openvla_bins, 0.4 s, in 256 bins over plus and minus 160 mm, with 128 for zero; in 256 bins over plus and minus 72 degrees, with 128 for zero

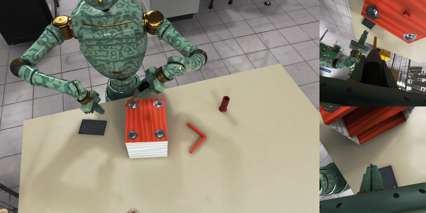R -306 26 1277, 42 51 75, -16 86 -49, 2. L -94 -71 1098, -77 47 43, 28 86 -43, 36. Base. Camera 1219, -2 -58 -82

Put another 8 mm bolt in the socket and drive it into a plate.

158 99 100 119 127 106 0 100 113 155 127 118 136 61 128 128 128
